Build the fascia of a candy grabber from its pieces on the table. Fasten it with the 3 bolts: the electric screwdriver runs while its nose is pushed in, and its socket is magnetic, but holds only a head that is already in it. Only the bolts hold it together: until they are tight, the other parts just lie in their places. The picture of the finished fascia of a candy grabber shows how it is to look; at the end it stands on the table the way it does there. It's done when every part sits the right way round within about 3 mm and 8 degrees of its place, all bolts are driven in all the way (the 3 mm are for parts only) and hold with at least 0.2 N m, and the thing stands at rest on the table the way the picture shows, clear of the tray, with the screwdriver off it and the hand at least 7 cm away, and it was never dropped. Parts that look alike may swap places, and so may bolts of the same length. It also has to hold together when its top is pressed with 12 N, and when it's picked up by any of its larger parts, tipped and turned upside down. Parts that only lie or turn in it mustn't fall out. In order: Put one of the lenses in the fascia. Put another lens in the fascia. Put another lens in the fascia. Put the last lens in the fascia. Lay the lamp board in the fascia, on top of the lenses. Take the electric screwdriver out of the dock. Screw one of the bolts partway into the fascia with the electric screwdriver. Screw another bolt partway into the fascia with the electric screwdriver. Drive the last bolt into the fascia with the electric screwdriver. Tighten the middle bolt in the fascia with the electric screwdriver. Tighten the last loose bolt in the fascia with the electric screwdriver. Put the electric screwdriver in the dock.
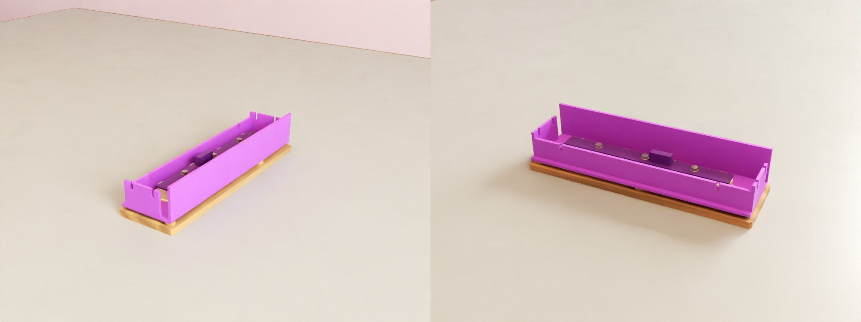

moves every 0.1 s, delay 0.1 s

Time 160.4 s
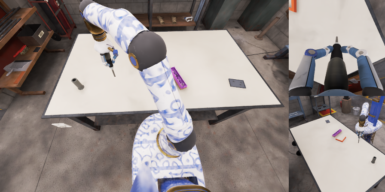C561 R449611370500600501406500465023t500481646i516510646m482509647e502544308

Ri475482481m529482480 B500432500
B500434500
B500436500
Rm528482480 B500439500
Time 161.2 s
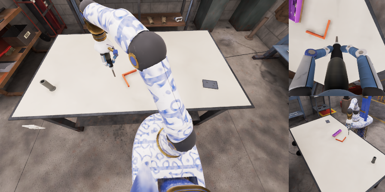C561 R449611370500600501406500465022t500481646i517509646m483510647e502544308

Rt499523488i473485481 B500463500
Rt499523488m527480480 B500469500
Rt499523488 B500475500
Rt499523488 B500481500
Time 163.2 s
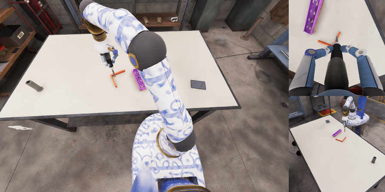C561 R449611370500600501406500465022t500481646i517508646m483510647e502544308

Rt499523488
Rt499523488m527480480
Rt499523488i473485481
Rt499523488
Rt499523488
Rt499523488
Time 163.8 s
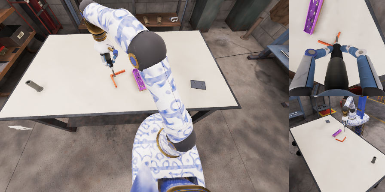C561 R449611370500600501406500465022t500481646i517509646m483510647e502544308

Rt499523488
Rt499523488
Rt499523488
Rt499523488
Rt499523488m527479480
Rt499523488
Rt499523488
Rt499523488m527480480
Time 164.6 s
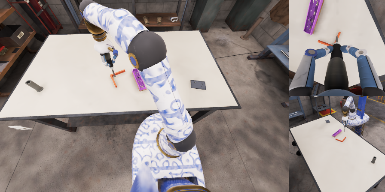C561 R449611370500600501406500465023t500481647i516509646m483509647e502544308

Rt499523488
Rt499523488m528482480
Rt499523488
Rt499523488
Rt499523488i475482481
Rt499523488
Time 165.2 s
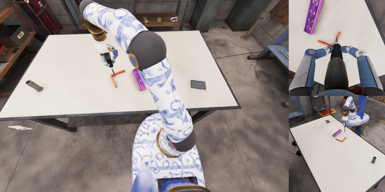C561 R449611370500600501406500465023t500481646i516510646m482509647e502544308

Rt499523488
Rt499523488
Rt499523488
Rt499523488m528483480
Rt499523488
Rt499523488i475482481
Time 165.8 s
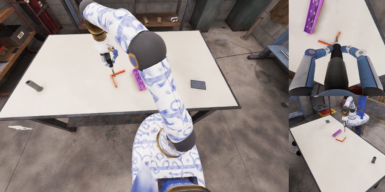C561 R449611370500600501406500465023t500481646i516510646m482509647e502544308

Rt499523488m528482480
Rt499523488
Rt499524487i474484481
Rt499523488m527480480
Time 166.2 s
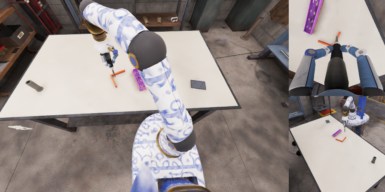C561 R449611370500600501406500465022t500481646i517508646m483510647e502544308

Rt499523488
Rt499523488
Rt499523488i474485482
Rt499523488
Rt499523488
Rt499523488
Rt499523488m526479480
Rt499523488i473486482
Rt499523488
Rt499523488
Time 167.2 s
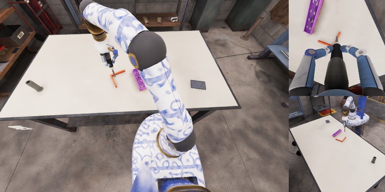C561 R449611370500600501406500465023t500481647i516510646m482509647e502544308

Rt499523488i475484482
Rt499523488i475483482m528482480
Rt499523488
Rt499523488i476482482
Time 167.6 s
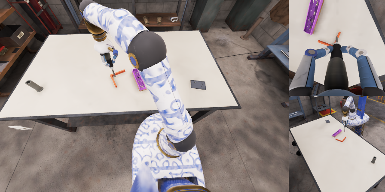C561 R449611370500600501406500465023t500480647i515510646m482508647e502544308

Rt499523488m528483480
Rt499523488m529483480
Rt499523488
Rt499523488m528482480
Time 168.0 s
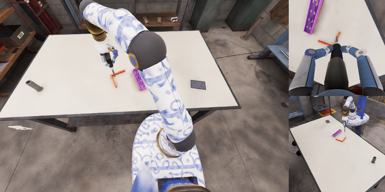C561 R449611370500600501406500465022t500480647i516509646m483509647e502544308

Rt499523488
Rt499523488
Rt499523488i474485482m527480480
Rt499523488
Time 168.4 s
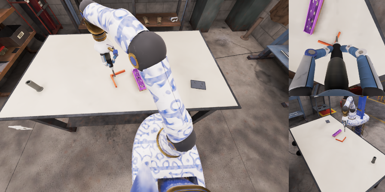C561 R449611370500600501406500465022t500480647i517508646m483510647e502544308

Rt499523488
Rt499523488
Rt499523488
Rt499523488
Rt499523488i474485482
Rt499523488
Rt499523488
Rt499523488
Rt499523488m527479480
Rt499523488i474486482
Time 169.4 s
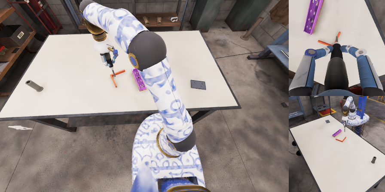C561 R449611370500600501406500465022t500480647i517509646m483510647e502544308

Rt499523488
Rt499523488
Rt499524488i476483482m528482480
Rt499524488
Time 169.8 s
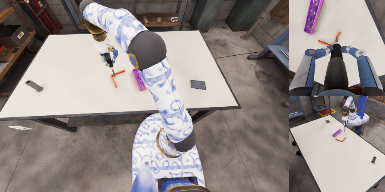C561 R449611370500600501406500465023t500480647i515510646m482508647e502544308

Rt499524488
Rt499524487
Rt499524487m529482480
Rt499524487
Rt499524487i476482482m529483480
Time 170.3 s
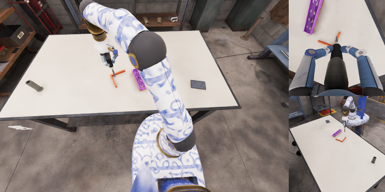C561 R449611370500600501406500465023t500480647i516510646m482508647e502544308

Rt499524487
Rt499524487
Rt499524488
Rt499524487i475484482m527481479
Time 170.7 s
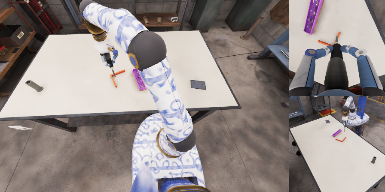C561 R449611370500600501406500465022t500480647i517508646m483510647e502544308

Rt499524487i474485482
Rt499524487m527480479
Rt499524487i474486482
Rt499524487
Rt499524487
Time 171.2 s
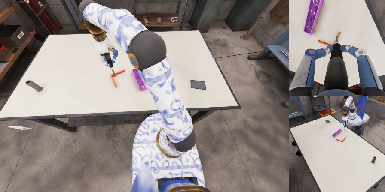C561 R449611370500600501406500465022t500480647i517508646m484510647e502544308

Rt499524487
Rt499524487
R502499500t499524487m527479479
R506499500t499524487
R511499500t499524487
R518498500500501500500t499524487m526480480
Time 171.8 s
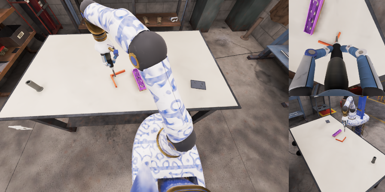C561 R450611370500600501406500465022t500480647i517509646m483509647e503544308

R525498501t499524487
R535498501500502500500t499524487
R542499500t499524487m528482480
R545499499500502500500t499524487i476483482
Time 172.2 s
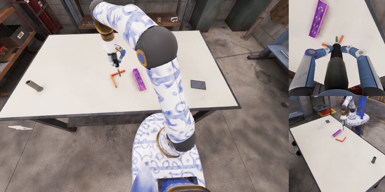C561 R460611371499600501406500467023t500480647i516510646m482508647e509540305

R545498500t499524487m528483480
R546498501500502499500t499524487
R546498501500502499500t499524487
R545498501500502499500t499524487
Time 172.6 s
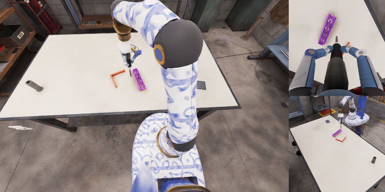C561 R480611371499600501405500469022t500480647i516510646m482508647e518534299

R544499502500502500500t499524487
R545499502500502500500t499524487i476483482m528483480
R547499502500502499500t499524487
R546498502500502499500t499524487
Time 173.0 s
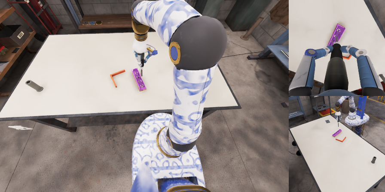C561 R499611371499600502404500472022t500480647i516510646m482508647e525531295

R545498502t499524487
R545499502500502500500t499524487
R546499501500502500500t499524487
R546499500500502499500t499524487i476482482m528483480
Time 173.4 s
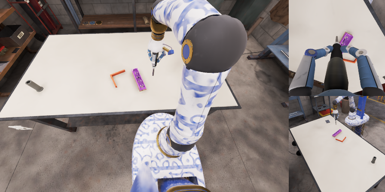C561 R518611372499600502403500474022t500480647i516509646m483508647e530530293

R546499500500502499500t499524487
R546499501500502499500t499524487
R546498501500502500500t499524487
R545498501500502500500t499524487
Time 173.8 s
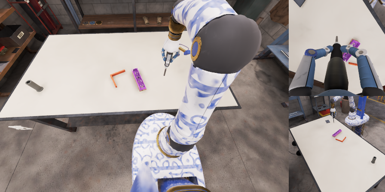C561 R538611372500600502403500477022t500480647i517509646m483509646e534529292

R545499501500502499500t499524487i475484482
R545500502500502499500t499524487m527481480
R546499503500502500500t499524487
R546498502500502500500t499524487i474485482
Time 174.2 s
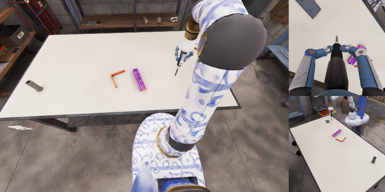C561 R559611373499600502402500480022t500480647i518508646m484510646e540531296

R546498502501502499500t499524487e508505512
R545498501501502499500t499524487i474486483m526480480
R544499501500502499500t499524487
R545499501500502499500t499524487
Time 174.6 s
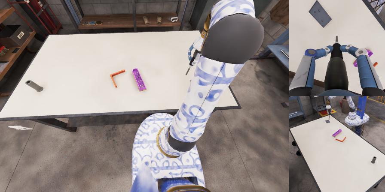C561 R576611374500600502402500483022t500480647i517508646m484510646e543533300

R544501501500502500500t499524487
R541505500500502500500t499524487
R535511500t499524487
R524517499501501499500t499524487
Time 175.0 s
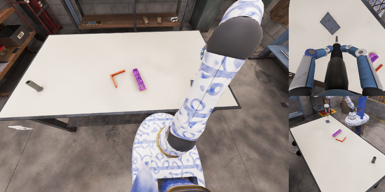C561 R595612374499600501401499486022t500480647i517508646m483510646e550537307

R516522500t499524487
R510525500t499524487i475486483m526480480
R508525501t499524487
R506521501t499524487
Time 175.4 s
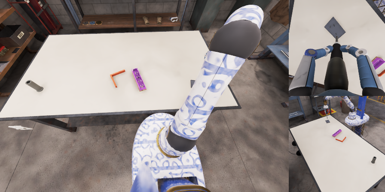C561 R603622374500600502401500486022t500480647i517508646m483510646e555541311

R504514500t499524487
R502506500t499524487i474487483
R500500500t499524487m526479480
Rt499524487
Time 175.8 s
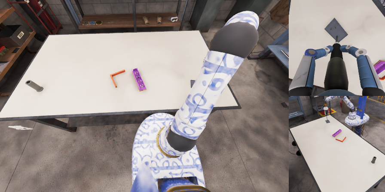C561 R605628374500600502401500486022t500480647i517508646m483510647e556542313

Rt499524487m526480481
Rt499524487
Rt499525487i476484483
Rt499525486m528483480
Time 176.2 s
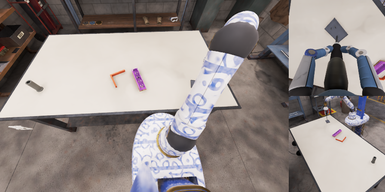C561 R605628374500600502401500486022t500480647i515510646m482508647e556542313

Rt499525487
Rt499524487
Rt499524487
Rt499524487i476483483
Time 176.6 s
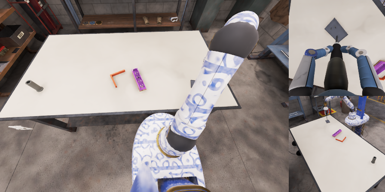C561 R605628374500600502401500486022t500480647i516510646m482508647e556542313

Rt499525487m528483480
Rt499524487i477483483
Rt499524487
Rt499524487
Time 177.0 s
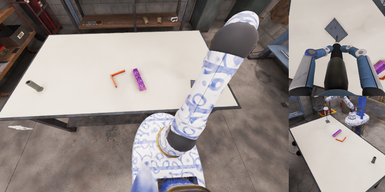C561 R605628374500600502401500486022t500480647i517508646m483510647e556542313

Rt499524487i475486483m527480480
Rt499524487
Rt499524487
Rt499524487
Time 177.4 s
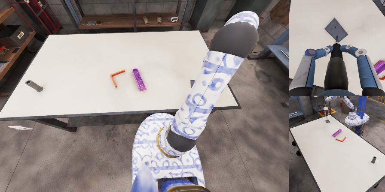C561 R605628374500600502401500486022t500480647i517508646m483510647e556542313

Rt499524487
Rt499524487
Rt499524487
Rt499524487
Rt499524487
Rt499524487
Rt499524487
Rt499524487i475487484
Rt499524487
Rt499524486
Rt499525487m526480480
Rt499524486
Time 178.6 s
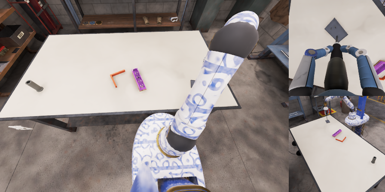C561 R605628374500600502401500486022t500480647i517509646m483509647e556542313

Rt499524487
Rt499524487
Rt499524487i477484484m528482481
Rt499524487m528483481
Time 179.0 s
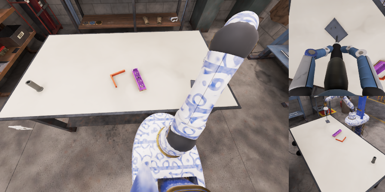C561 R605628374500600502401500486022t500480647i515510646m482508647e556542313

Rt499524486i477483483
Rt499524487m529483480
Rt499524487
Rt499524487
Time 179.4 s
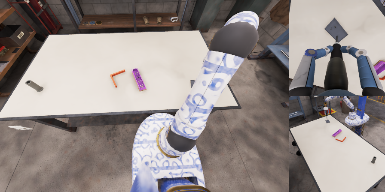C561 R605628374500600502401500486022t500480647i516510646m482509647e556542313

Rt499524487
Rt499524487m528481480
R501499500500503500500t499524487i476486484
R502499500500507500500t499524487
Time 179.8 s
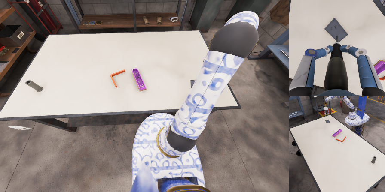C561 R605628374500600502401500486022t500480647i517508646m483510647e556542313

R504499500500512500500t499524487
R505498500500516500500t499524487m527480480
R506499500500518500500t499524487
R505500501500519500500t499524487
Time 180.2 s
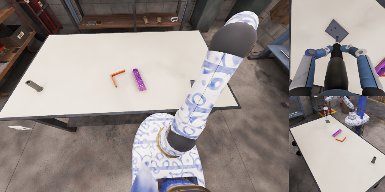C561 R606628374500600502400500503022t500480647i517508646m483510647e556542313

R505500500500519500500t499524487
R506499500500519500500t499524487m527480479
R506498500500519500500t499524487e497504506
R506498501500519500500t499524487i476487484
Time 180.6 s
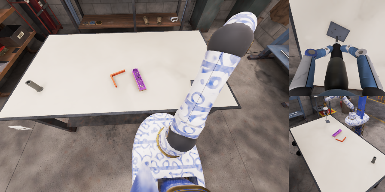C561 R609628374501600502406500534022t500480647i517508646m483510647e555544316

R505499501500519500500t499524487
R506499500500519500500t499524487m527479479
R506499500500519500500t499524487m527480480
R505499500500519500500t499524487
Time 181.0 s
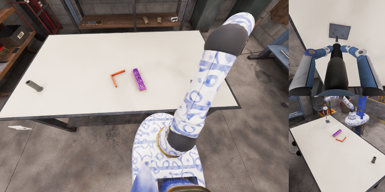C561 R611628375501600502417500556022t500480647i517509646m483509647e555545317

R505499501500519500500t499524487i476486484
R505499501500519500500t499524487
R506500501500518500500t499524487i477484484
R506502500500517500500t499524487m528482481
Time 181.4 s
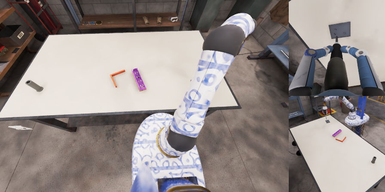C561 R613628375501600501436500577022t500480647i516510646m482508647e555547319

R506508500500512499500t499524487
R506513500t499524487m528483480
R504512500500501500500t499524487
Rt499524487
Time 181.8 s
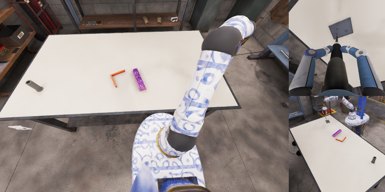C561 R616631375502600501450500587022t500480647i516510646m482508647e556549321

R500500500t498524486m529482479
Rt498524487
Rt498524487i477484484
Rt498524487
